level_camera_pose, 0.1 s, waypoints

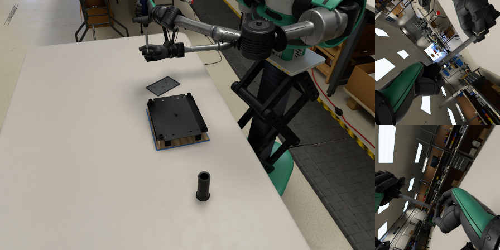R -169 586 1082, -16 -32 -93, -99 2 16, 0, tips 18 41 106, 20 53 108, 6 45 62, -10 43 56, -22 42 51. L -226 431 1094, -98 7 16, -17 -13 -98, 0, tips 35 -64 103, 20 -38 68, 6 -37 68, -10 -33 63, -22 -31 61. Base. Camera 819, 0 68 73, 100 -1 0
R458646520484468407401502516000t500500500i500500500m500500500r500500500l500500500 L443608524402507516483487402000t500500500i500500500m500500500r500500500l500500500 B500500500

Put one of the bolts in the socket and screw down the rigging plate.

Rt501505497i501495497l501499500 Lt500499499i500493491m500491490r499490488l499492488
